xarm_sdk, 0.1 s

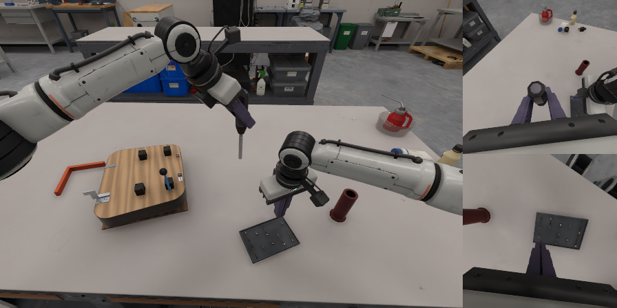R 499 -127 58, 11 -3 -99, -38 92 -7, 2. L 626 -19 290, 37 -47 -80, -79 -61 0, 31. Base. Camera 154 2 576, 76 2 -66, 3 -100 0
right.set_servo_cartesian([498.8, -127.3, 57.7, -175.9, 5.0, -157.2])
right.set_gripper_position(11)
left.set_servo_cartesian([625.9, -18.9, 289.7, -179.9, -36.9, -52.3])
left.set_gripper_position(206)
base.move(0.0, 0.0, 0.0)

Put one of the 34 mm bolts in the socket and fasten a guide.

right.set_servo_cartesian([527.7, -139.8, 58.4, -171.5, 11.4, -160.6])
right.set_gripper_position(0)
left.set_servo_cartesian([625.8, -18.6, 290.4, -179.9, -36.9, -52.4])
left.set_gripper_position(140)
